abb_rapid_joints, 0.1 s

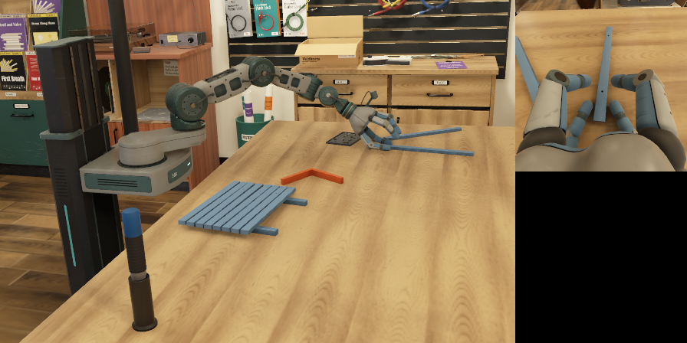R joints -46 3 67 55 37 9 158, 796 417 795, 84 -4 -55, -42 -68 -59, 52, tips 0 -35 158, 36 0 157, 0 36 157, -36 0 157. Torso joints 472. Base. Camera 994 -1666 1400, -30 90 -32, 95 30 -5
MoveAbsJ [-45.8,3.1,67.4,54.7,37.2,8.5,157.8], vmax, fine, tool0;
g_MoveTo 52.2;
Set_thumb [0.0,-35.4,157.6];
Set_index [35.8,0.0,157.3];
Set_middle [0.0,35.8,157.3];
Set_ring [-36.1,0.0,157.5];
Set_torso [472.5];
Set_base [0.0,0.0,0.0];

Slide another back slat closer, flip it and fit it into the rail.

MoveAbsJ [-45.9,3.1,67.8,55.2,37.2,8.0,158.4], vmax, fine, tool0;
g_MoveTo 42.2;
Set_thumb [0.0,-29.2,155.1];
Set_index [27.1,0.0,154.2];
Set_middle [0.0,26.9,154.2];
Set_ring [-26.2,0.0,154.5];
Set_base [0.0,0.1,0.0];
